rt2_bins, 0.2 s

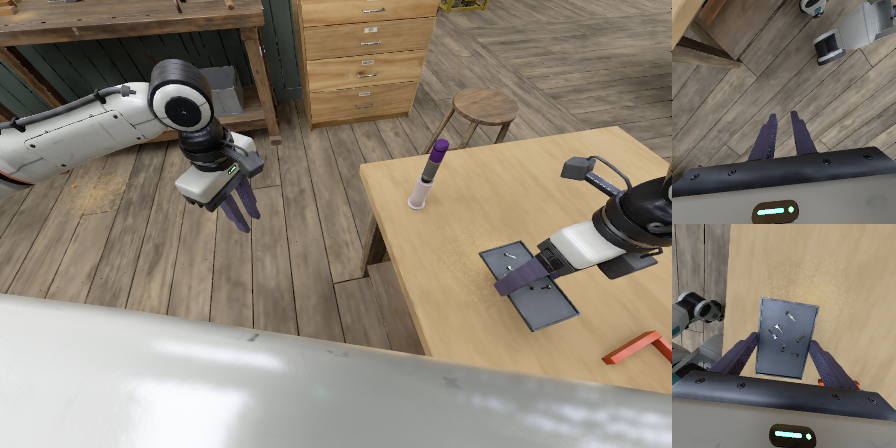R 339 -309 132, 0 0 -100, 42 -91 0, 96. L 393 229 131, 0 1 -100, -96 27 0, 26. Base. Camera 140 8 545, 54 8 -84, 14 -99 0

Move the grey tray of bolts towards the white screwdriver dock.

0 137 138 128 127 128 137 84 121 139 128 129 129 137 203 128 128 121
